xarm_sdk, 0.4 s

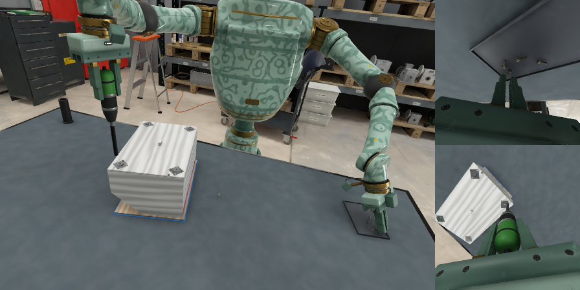R 605 -397 375, 0 0 -100, 85 -52 0, 34. L 594 402 27, 39 32 -87, -63 77 0, 8. Base. Camera 1129 -148 574, -86 2 -51, -4 99 10
right.set_servo_cartesian([604.8, -396.8, 375.3, -179.8, -0.1, 58.4])
right.set_gripper_position(266)
left.set_servo_cartesian([594.3, 401.7, 27.5, 179.7, 30.1, -140.9])
left.set_gripper_position(63)
base.move(0.0, 0.0, 0.0)

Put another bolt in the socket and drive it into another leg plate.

right.set_servo_cartesian([604.6, -396.6, 376.5, -179.8, -0.1, 58.4])
right.set_gripper_position(192)
left.set_servo_cartesian([594.5, 401.2, 17.3, 179.7, 30.1, -140.9])
left.set_gripper_position(70)
